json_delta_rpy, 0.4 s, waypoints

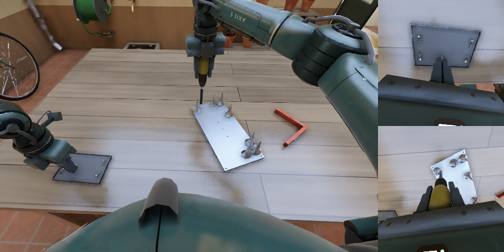R 606 -123 178, 1 -1 -100, 0 -100 1, 35. L 379 305 37, 0 -8 -100, -34 -94 7, 2. Base. Camera 107 -10 484, 66 -8 -75, -13 -99 0

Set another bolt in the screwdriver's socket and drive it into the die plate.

{"right": {"position": {"x": -32.1, "y": 16.3, "z": 53.6}, "rotation": {"roll": 6.9, "pitch": 0.1, "yaw": -0.1}, "grip": 0.01}, "left": {"position": {"x": 10.6, "y": -89.2, "z": 36.8}, "rotation": {"roll": -14.1, "pitch": -9.5, "yaw": -26.2}, "grip": 0.00}, "base": {"forward": -0.1, "left": -0.1, "turn_left": 0.0}}
